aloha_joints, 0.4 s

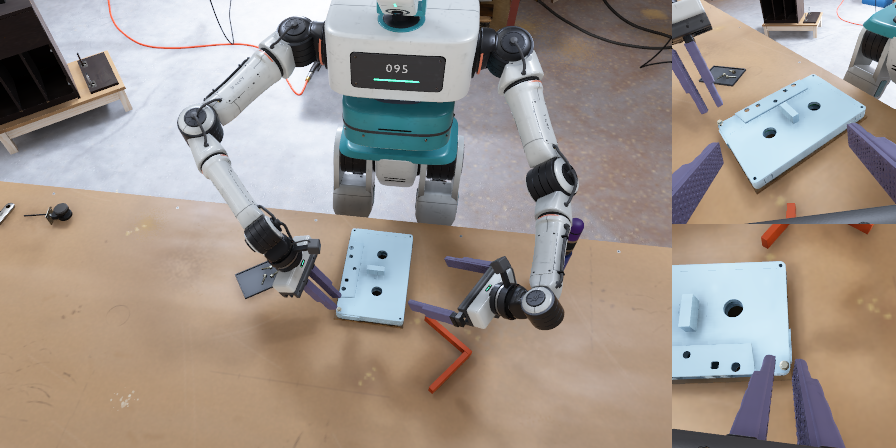R joints 78 38 -92 81 -75 59 -44, 533 -99 81, 2 50 -87, 98 -18 -8, 19. L joints 63 22 -47 41 106 -108 79, 506 123 155, -43 -73 -53, -86 51 0, 128. Torso joints 355. Base. Camera 1151 72 1210, -59 -14 -80, -16 99 -5
[1.106, 0.386, -0.813, 0.720, 1.856, -1.886, 1.376, 1.00, 1.354, 0.659, -1.599, 1.405, -1.302, 1.034, -0.762, 0.15, 0.355, 0.000, 0.000, 0.000]

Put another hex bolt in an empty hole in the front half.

[1.106, 0.386, -0.813, 0.720, 1.856, -1.886, 1.376, 1.00, 1.476, 0.627, -1.666, 1.465, -1.390, 1.103, -0.326, 0.15, 0.355, 0.000, 0.000, 0.000]
